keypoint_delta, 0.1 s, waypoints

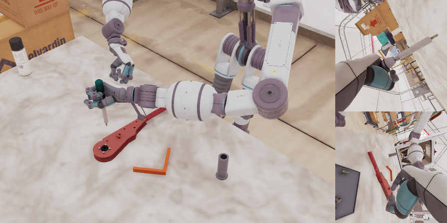R -255 1070 1418, -35 75 -56, 75 -13 -65, 5, tips 24 40 133, 26 77 136, 9 54 93. L -344 940 1131, -87 1 -49, 48 9 -87, 0, tips 47 -77 128, 30 -50 81, 8 -50 80. Base. Camera 1970, -2 66 75, 100 3 0

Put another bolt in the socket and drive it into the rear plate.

R491503505520523526511524530t500501500i500501500 L500527475499500502499500503t499497498i501492492m500497498 B500500500
